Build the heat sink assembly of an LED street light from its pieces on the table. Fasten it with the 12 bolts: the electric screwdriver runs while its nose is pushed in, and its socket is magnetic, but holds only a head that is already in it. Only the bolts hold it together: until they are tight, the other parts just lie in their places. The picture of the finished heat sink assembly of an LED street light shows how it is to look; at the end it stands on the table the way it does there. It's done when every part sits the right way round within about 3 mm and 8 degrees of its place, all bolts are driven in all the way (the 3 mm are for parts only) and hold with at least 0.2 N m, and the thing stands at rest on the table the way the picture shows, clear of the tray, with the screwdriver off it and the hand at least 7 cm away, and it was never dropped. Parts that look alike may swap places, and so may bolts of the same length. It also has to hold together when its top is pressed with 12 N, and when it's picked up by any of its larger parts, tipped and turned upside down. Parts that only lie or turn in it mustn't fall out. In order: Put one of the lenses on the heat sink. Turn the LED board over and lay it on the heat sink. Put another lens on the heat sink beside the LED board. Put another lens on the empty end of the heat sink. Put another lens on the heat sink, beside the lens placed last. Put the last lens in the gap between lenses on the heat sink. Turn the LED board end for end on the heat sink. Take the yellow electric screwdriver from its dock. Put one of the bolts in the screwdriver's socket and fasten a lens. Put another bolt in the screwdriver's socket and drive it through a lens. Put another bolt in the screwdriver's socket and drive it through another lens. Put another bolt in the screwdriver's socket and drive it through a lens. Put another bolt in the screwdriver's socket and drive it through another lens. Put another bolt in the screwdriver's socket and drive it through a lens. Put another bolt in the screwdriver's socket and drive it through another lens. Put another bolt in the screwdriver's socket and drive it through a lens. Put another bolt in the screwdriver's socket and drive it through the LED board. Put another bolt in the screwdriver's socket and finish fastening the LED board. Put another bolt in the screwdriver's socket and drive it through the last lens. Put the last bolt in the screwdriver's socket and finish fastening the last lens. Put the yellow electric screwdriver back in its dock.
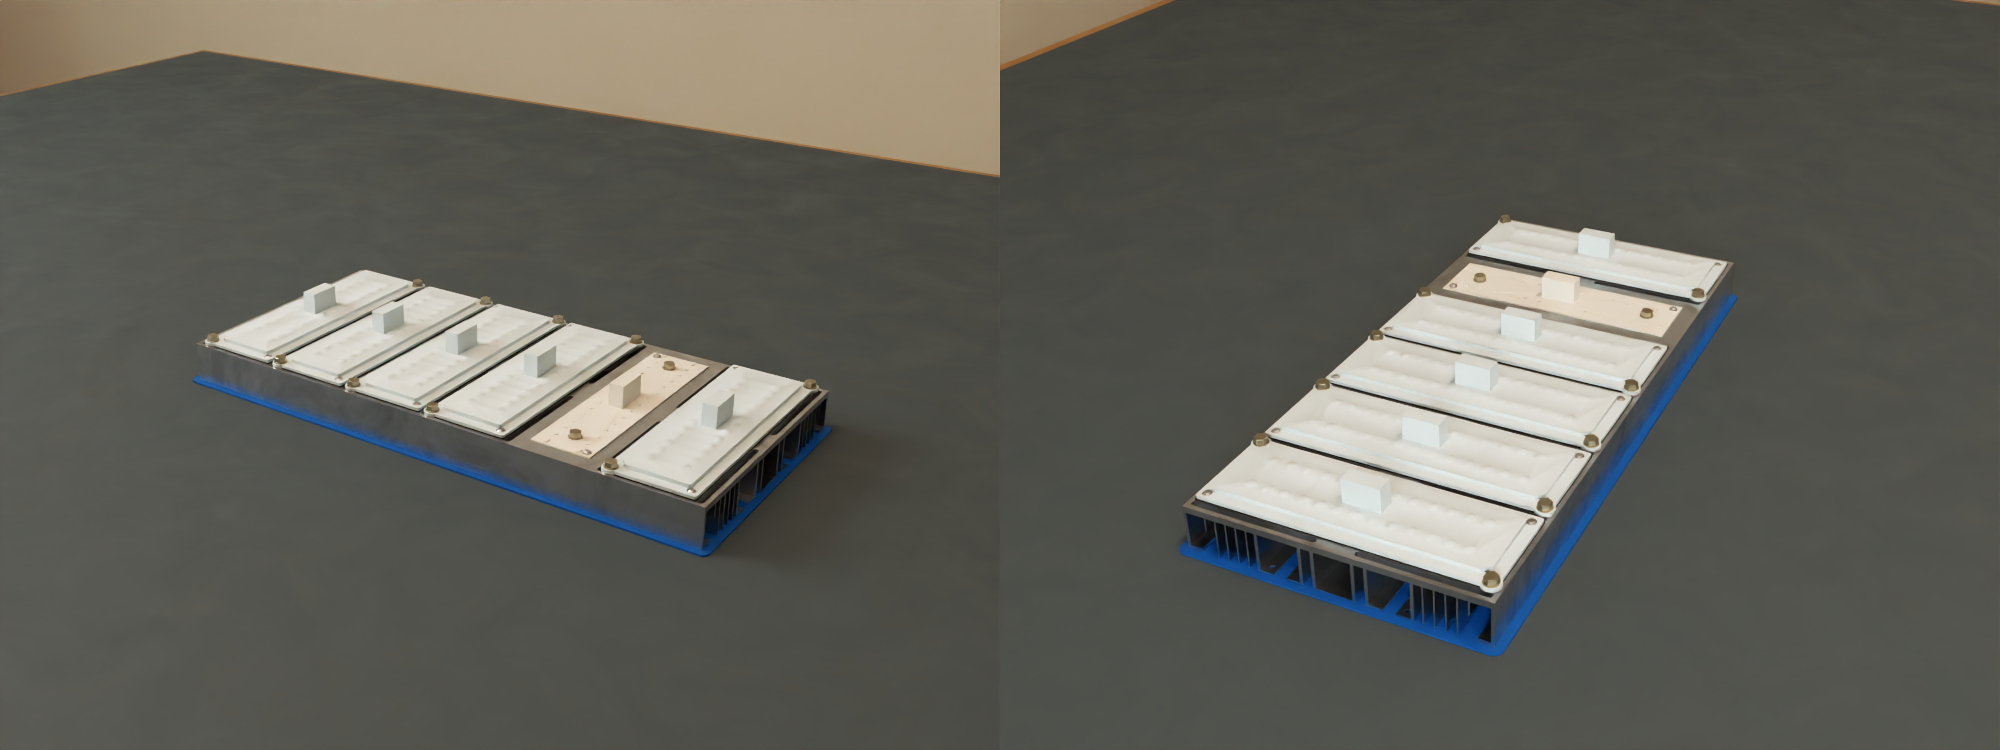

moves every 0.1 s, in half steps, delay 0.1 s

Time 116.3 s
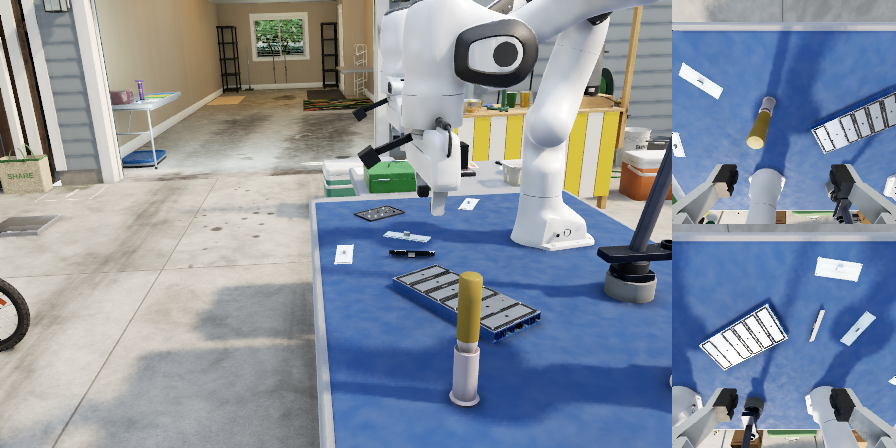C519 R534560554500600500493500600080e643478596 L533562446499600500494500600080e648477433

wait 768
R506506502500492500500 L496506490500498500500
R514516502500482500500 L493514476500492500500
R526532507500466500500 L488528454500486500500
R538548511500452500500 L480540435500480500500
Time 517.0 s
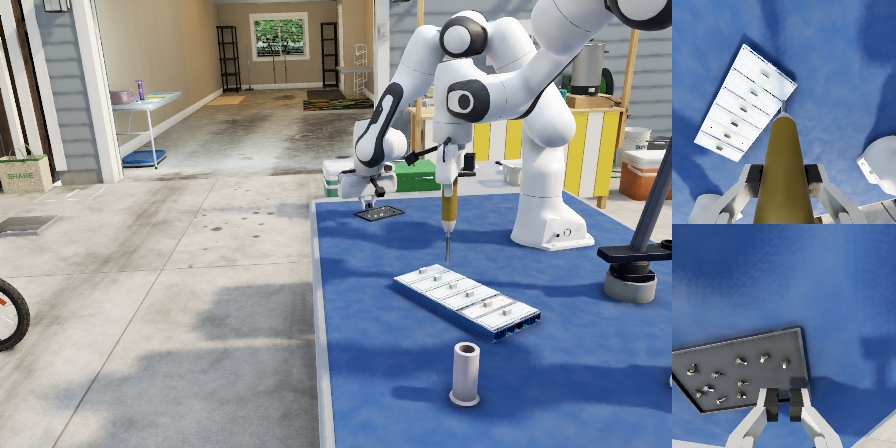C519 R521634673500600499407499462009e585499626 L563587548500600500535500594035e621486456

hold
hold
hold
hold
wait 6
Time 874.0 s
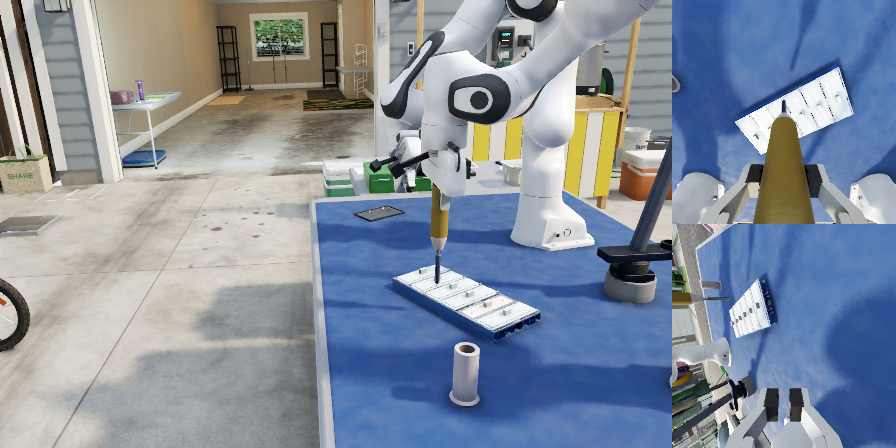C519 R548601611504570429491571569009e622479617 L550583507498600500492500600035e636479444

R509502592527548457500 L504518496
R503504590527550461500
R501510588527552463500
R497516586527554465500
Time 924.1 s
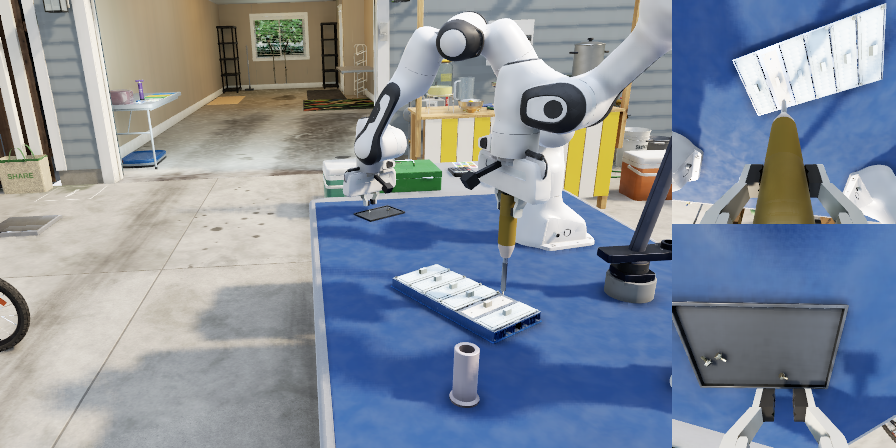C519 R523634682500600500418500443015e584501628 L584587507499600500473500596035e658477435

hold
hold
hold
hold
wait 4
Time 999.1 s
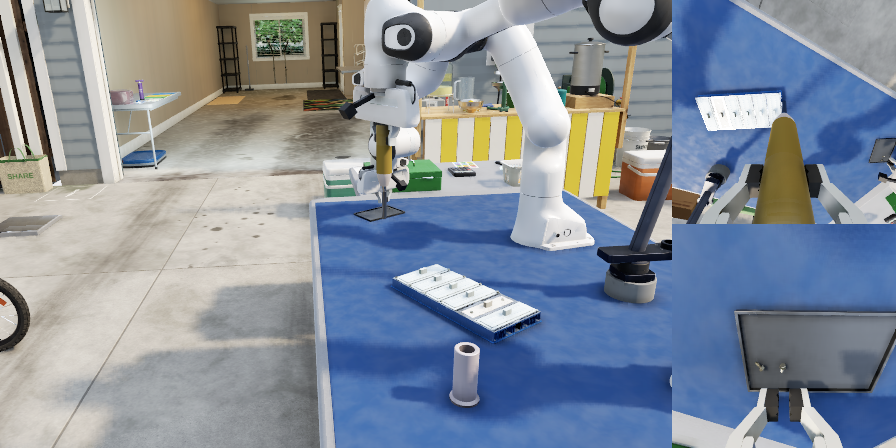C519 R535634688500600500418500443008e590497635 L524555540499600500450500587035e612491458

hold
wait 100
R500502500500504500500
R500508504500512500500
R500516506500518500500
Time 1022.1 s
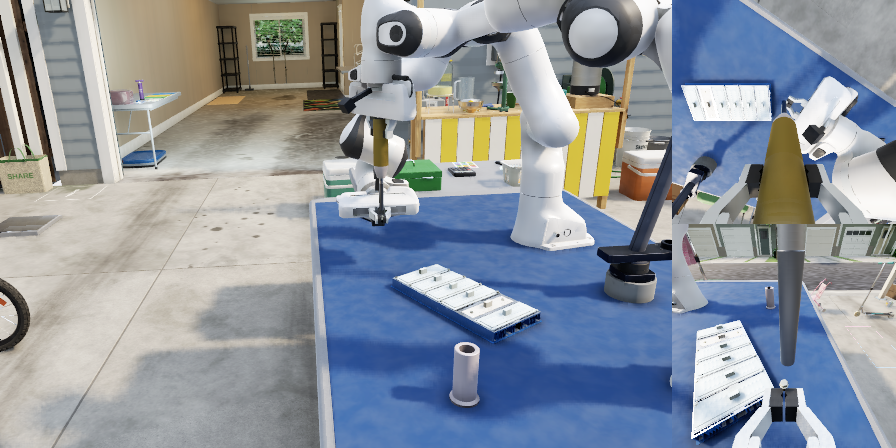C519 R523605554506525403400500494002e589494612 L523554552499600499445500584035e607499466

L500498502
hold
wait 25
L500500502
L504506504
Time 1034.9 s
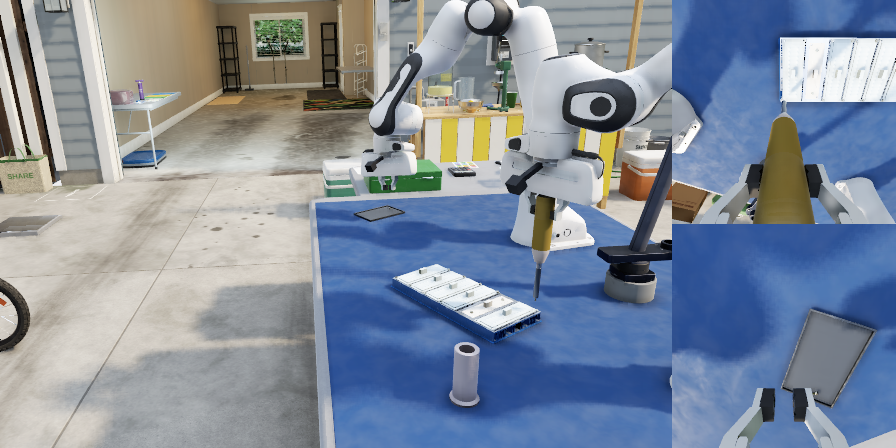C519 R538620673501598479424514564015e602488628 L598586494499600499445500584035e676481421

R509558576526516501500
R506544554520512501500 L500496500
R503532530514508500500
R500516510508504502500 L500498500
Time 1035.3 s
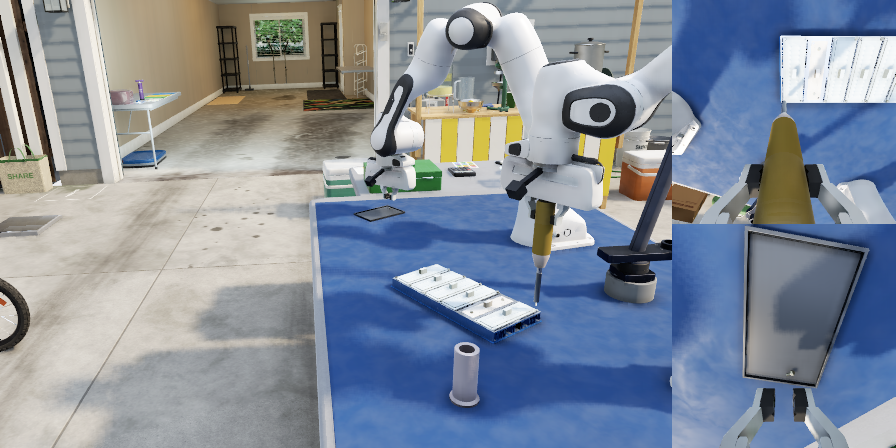C519 R540632689500600498433502574015e591496633 L598587494499600499445500584035e675481422

R500508502
hold
hold
hold
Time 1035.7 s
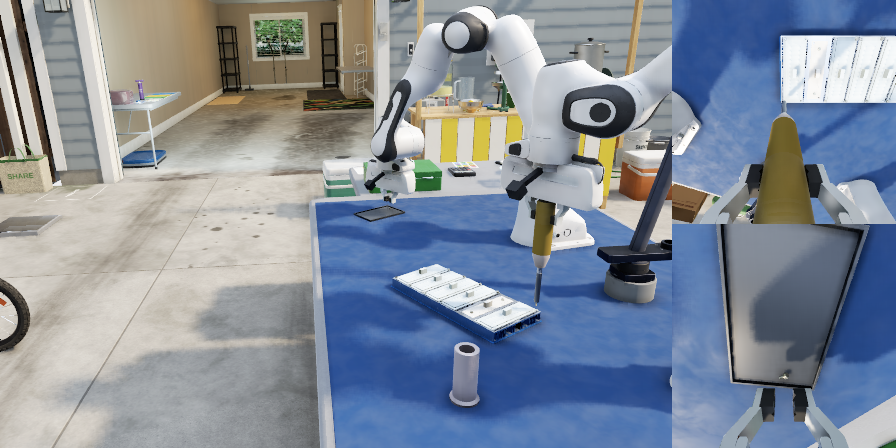C519 R540634690499600500434499575015e590497633 L598587494499600499445500584035e675481422

hold
hold
hold
hold
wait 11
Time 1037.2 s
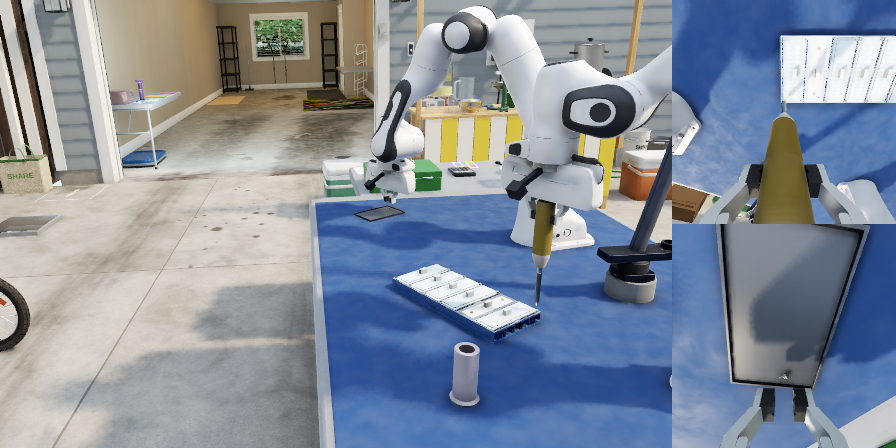C519 R540634690499600500434499575015e590497633 L598587494499600499445500584035e675481422

hold
hold
hold
hold
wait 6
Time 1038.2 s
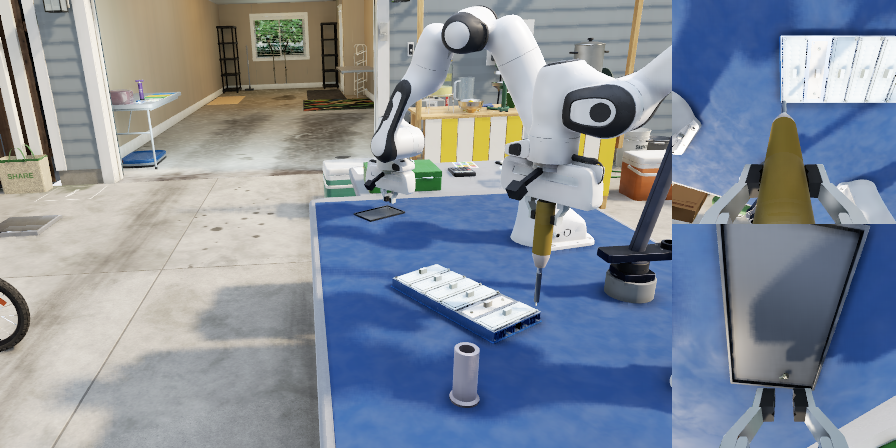C519 R540634690499600500434499575015e590497633 L598587494499600499445500584035e675481422

hold
hold
hold
hold
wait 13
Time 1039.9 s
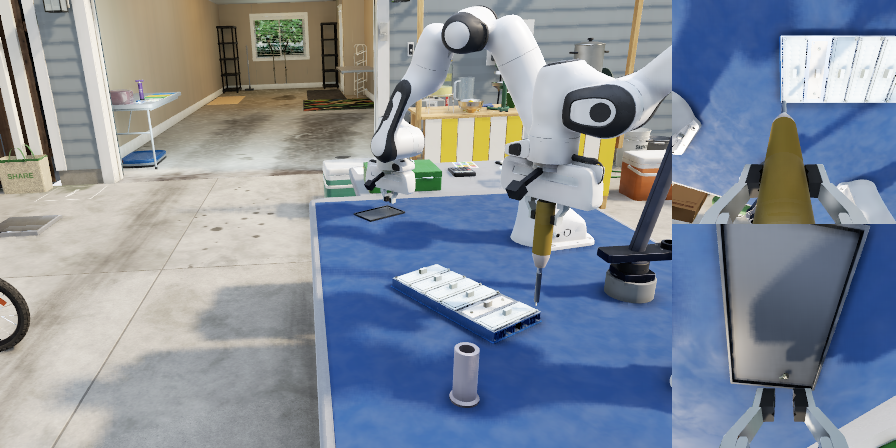C519 R540634690499600500434499575015e590497633 L598587494499600499445500584035e675481422

hold
hold
hold
hold
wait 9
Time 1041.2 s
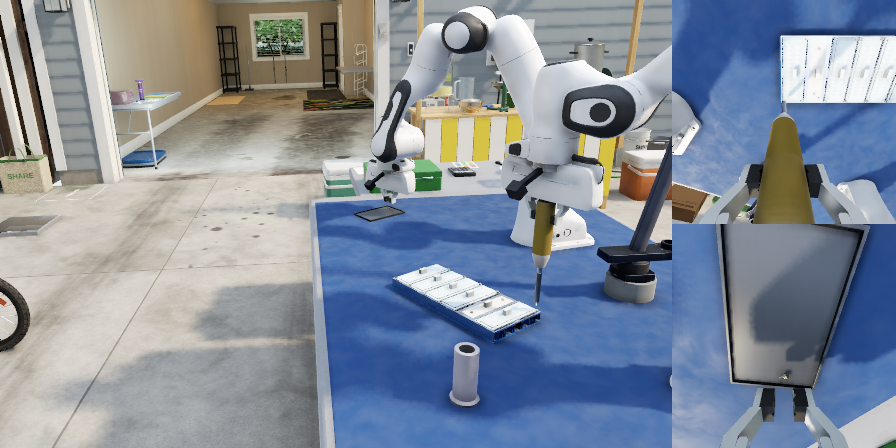C519 R540634690499600500434499575015e590497633 L598587494499600499445500584035e675481422

hold
hold
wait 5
L502502502
L502508504
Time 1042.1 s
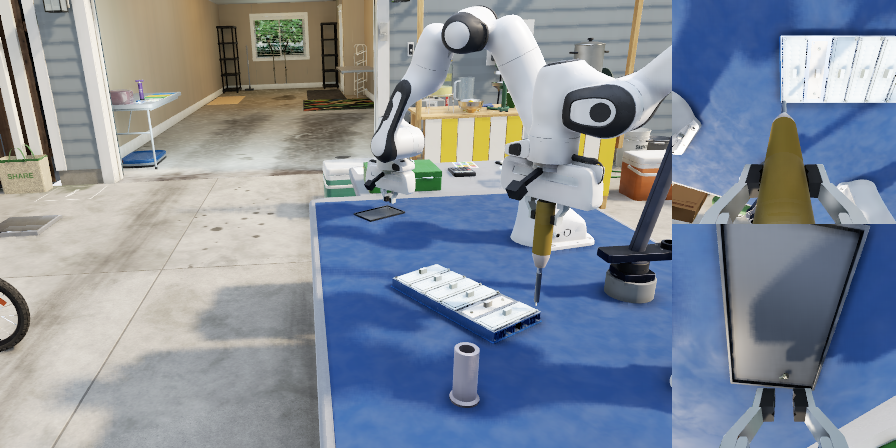C519 R540634690499600500434499575015e590497633 L598587494499600499445500584035e675481422

L504512504
L502512504
L502508502
L500506500
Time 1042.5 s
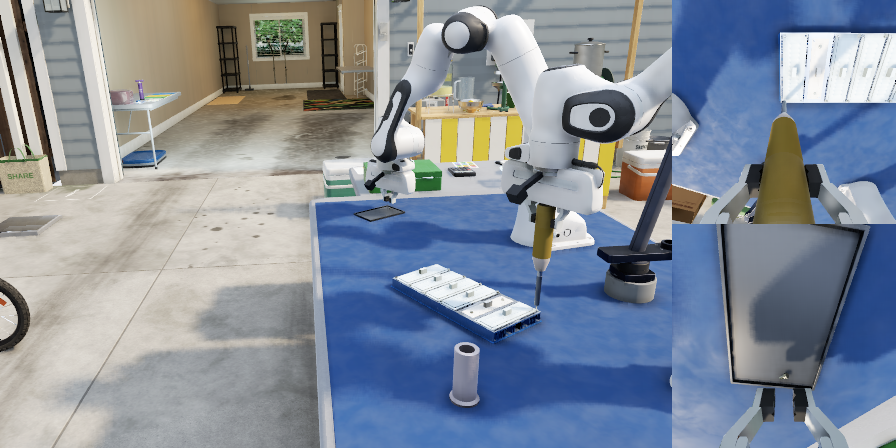C519 R540634690499600500434499575015e590497633 L598590495499600499445500584035e673480424

L500504500
L500504500
L500502500
hold
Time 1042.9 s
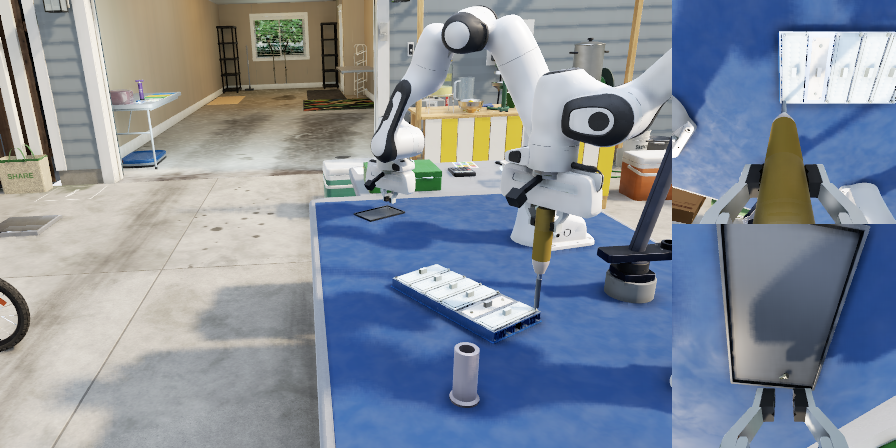C519 R540634690499600500434499575015e590497633 L598591495499600499445500584035e672480425

hold
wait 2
Le508502506
hold
hold
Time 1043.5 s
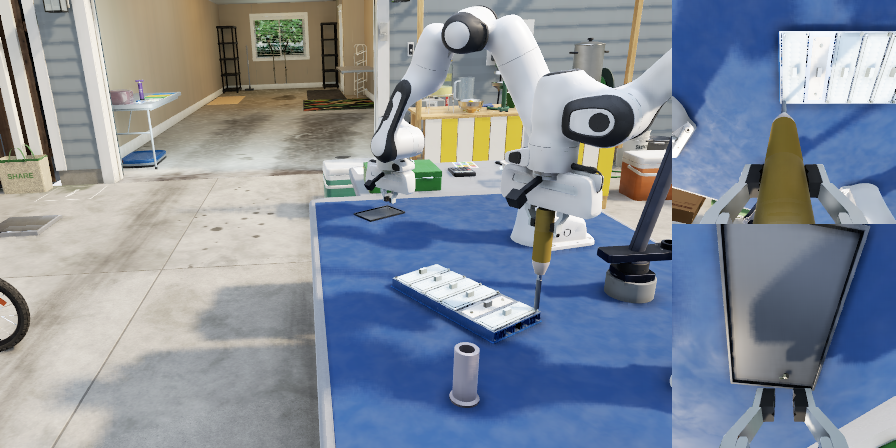C519 R540634690499600500434499575015e590497633 L598591495499600499445500584035e673480425

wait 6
R500506500 L500500500
R498518500 L500506498
R498526498 L500512498
R500526498 L502518498
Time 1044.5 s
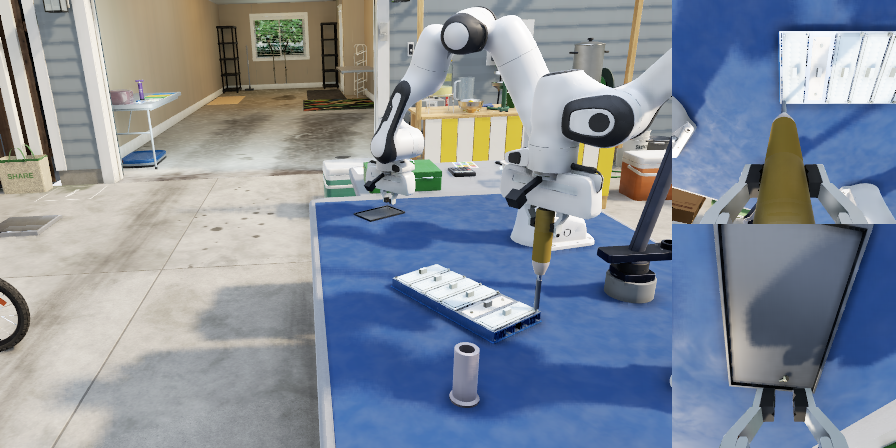C519 R540636690499600500434499575015e589498633 L598592495499600499445500584035e673480426

R500520500 L502516500
R500514502
R498508500e490508496
R498506500
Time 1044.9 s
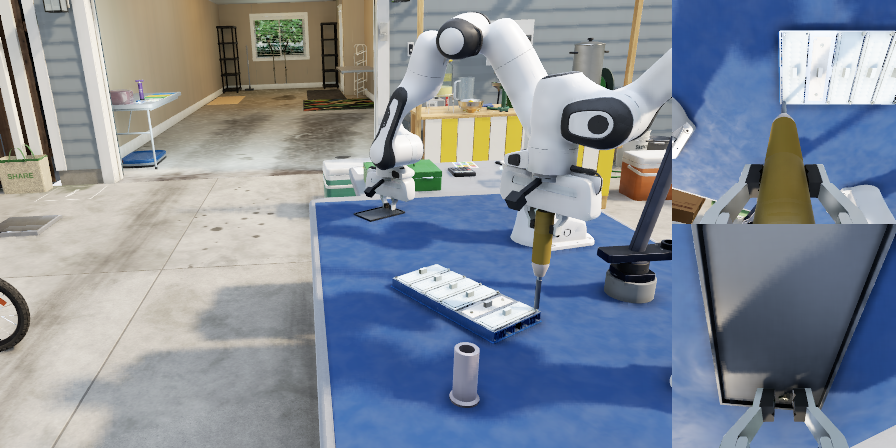C519 R540640689499600500434500575015e587501635 L598592495499600499445501584035e672479426

L502516498
hold
hold
R500500500500500500497
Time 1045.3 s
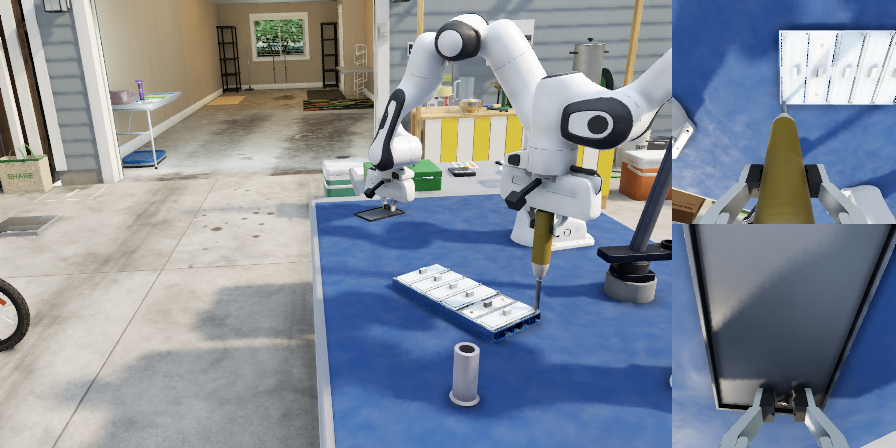C519 R540641690499600500434499575015e585501635 L598593495499600499445501584035e672479426

hold
L500514498
R500500500500500500497
hold
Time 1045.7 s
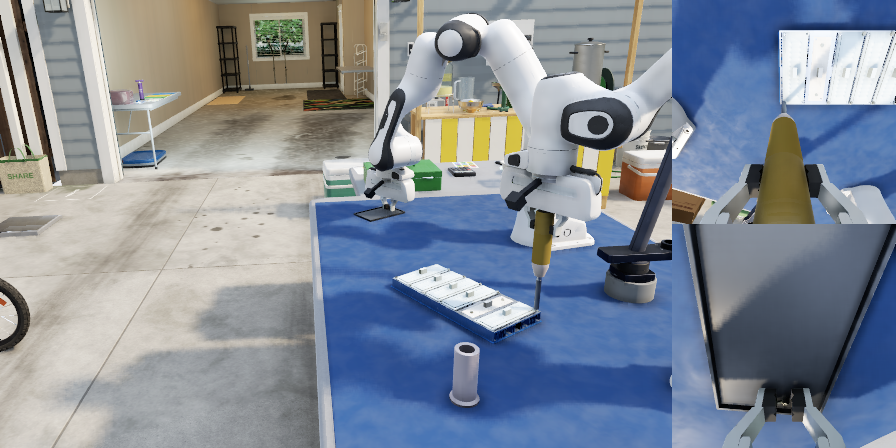C519 R540641690499600500434499575008e585501635 L598593495499600499445501584035e672479427

R500500500500500500497
hold
hold
hold
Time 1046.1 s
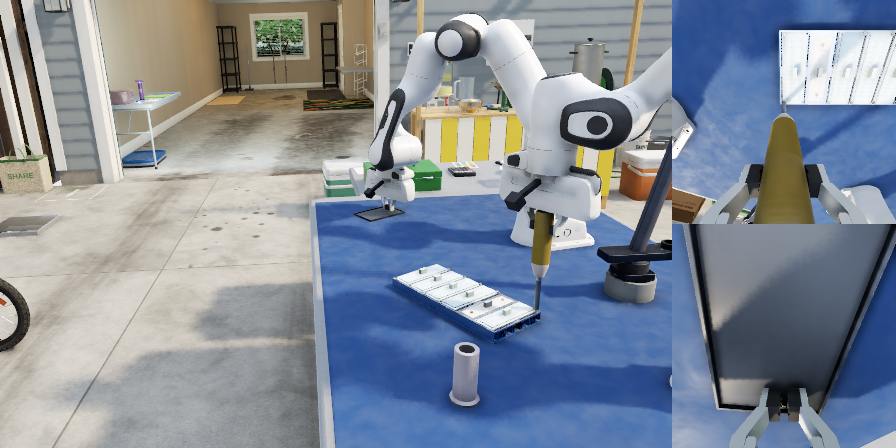C519 R540641690499600500434499575006e585501635 L598593495499600499445501584035e671479427

L502514496
R500500500500500500507
hold
hold
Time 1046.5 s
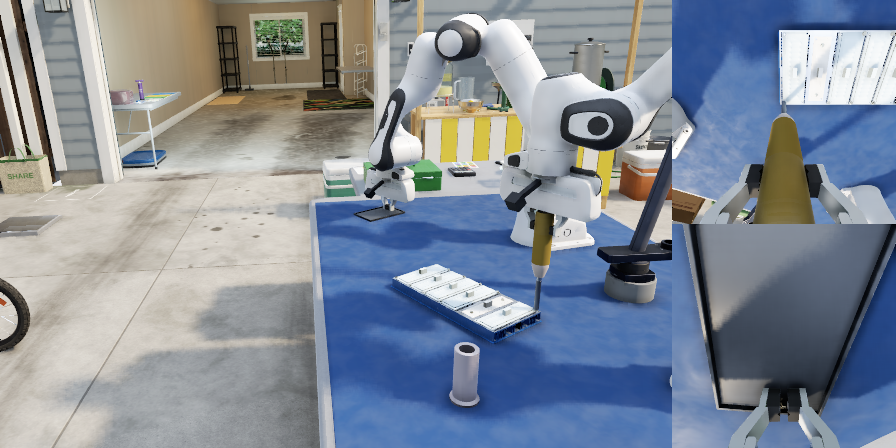C519 R540641690499600500434499575006e585501635 L598593495499600499445500584035e672479426

hold
hold
hold
hold
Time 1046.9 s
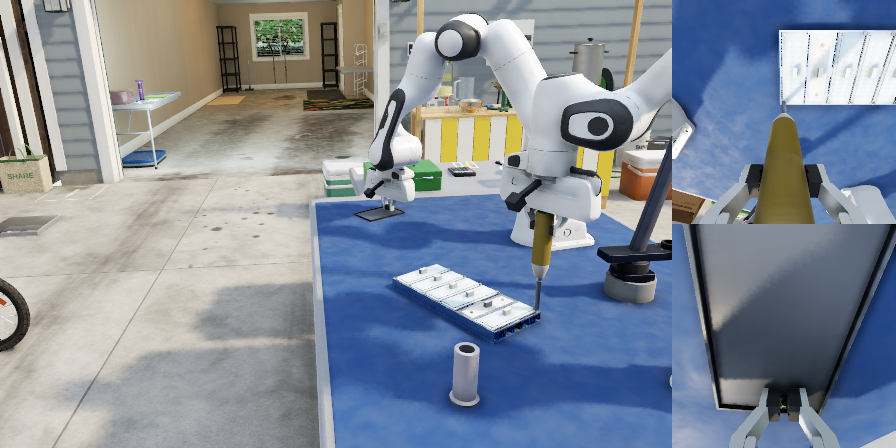C519 R540641690499600500434499575006e585501635 L598593495499600499445500584035e672479427

hold
hold
L502514498
hold
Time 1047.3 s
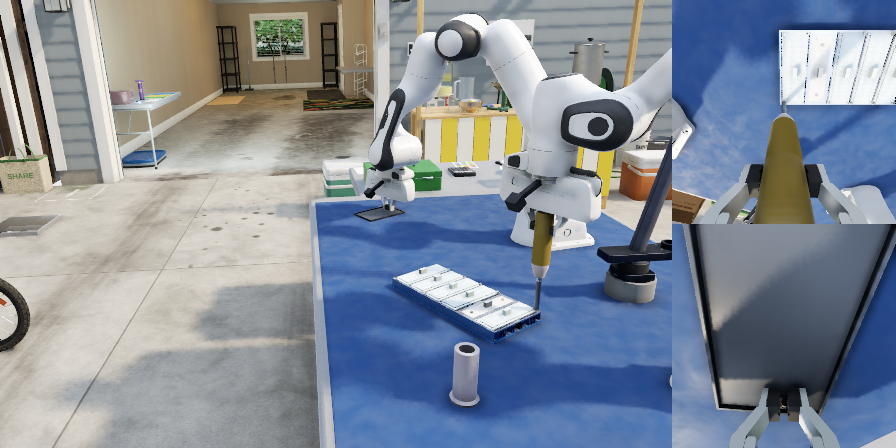C519 R540641690499600500434499575006e585501635 L598593495499600499445500584035e671479427

hold
hold
hold
hold
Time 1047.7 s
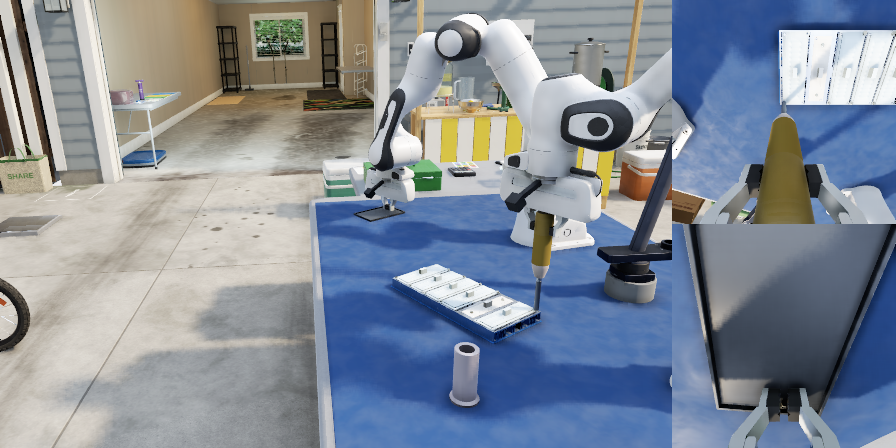C519 R540641690499600500434499575006e585501635 L598593495499600499445501584035e671479427

L502514498
hold
hold
hold
